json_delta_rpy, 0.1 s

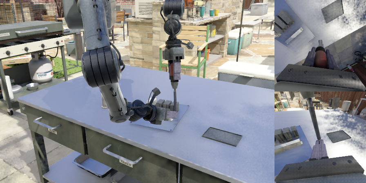R 340 -173 103, 77 53 -36, 62 -76 21, 2. L 347 -124 259, 3 -25 -97, 30 -92 25, 34. Base. Camera 212 -1180 601, -2 93 -36, 100 1 -3

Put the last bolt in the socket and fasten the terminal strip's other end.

{"right": {"position": {"x": -0.3, "y": 0.4, "z": 0.4}, "rotation": {"roll": -0.2, "pitch": 0.2, "yaw": -0.2}, "grip": 0.00}, "left": {"position": {"x": -0.9, "y": 0.2, "z": 0.0}, "rotation": {"roll": -0.2, "pitch": 2.8, "yaw": 11.3}, "grip": 0.11}}
